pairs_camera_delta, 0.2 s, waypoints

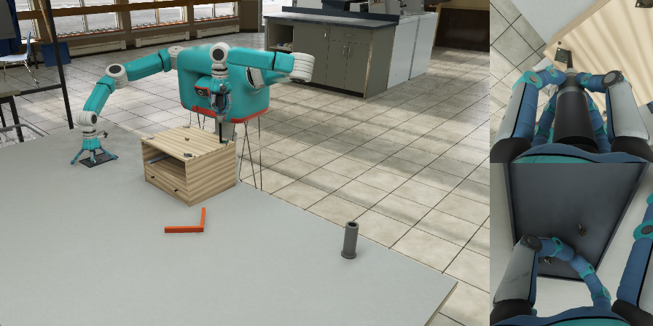R -693 -2 1938, 0 90 43, 25 41 -88, 0, tips 0 -6 110, 95 0 109, 0 6 110, -94 0 110. L -94 -197 1584, -3 91 41, -57 33 -76, 22, tips 0 15 122, 17 0 122, 0 -20 122, -19 0 122. Base. Camera 1588, 0 -90 -43

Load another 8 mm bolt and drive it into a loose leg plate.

R: position x=+0 y=+2 z=+1 rotation rx=+0.2 ry=+0.0 rz=+0.0 grip=+1 thumb thumb_x=+0 thumb_y=+3 thumb_z=-2 index index_x=-4 index_y=+0 index_z=+3 middle middle_x=+0 middle_y=-4 middle_z=-3 ring ring_x=+4 ring_y=+0 ring_z=+4 | L: position x=+0 y=+5 z=+2 rotation rx=+0.3 ry=+0.1 rz=-0.1 grip=-15 thumb thumb_x=-1 thumb_y=-23 thumb_z=-16 index index_x=-34 index_y=+6 index_z=-27 middle middle_x=-5 middle_y=+30 middle_z=-20 ring ring_x=+37 ring_y=+6 ring_z=-29 | base forward=+0 left=+0 turn_left=+0.0
